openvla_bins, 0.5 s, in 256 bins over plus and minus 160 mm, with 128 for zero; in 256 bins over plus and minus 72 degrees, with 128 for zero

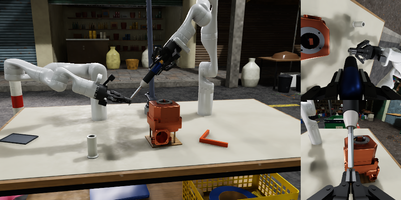R -112 1 1233, 93 30 23, 15 25 -96, 1. L 26 -146 1217, -64 76 9, -71 -54 -44, 32. Camera 513, 0 -97 -25

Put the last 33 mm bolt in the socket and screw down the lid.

127 123 127 124 122 151 1 128 128 128 122 134 129 66
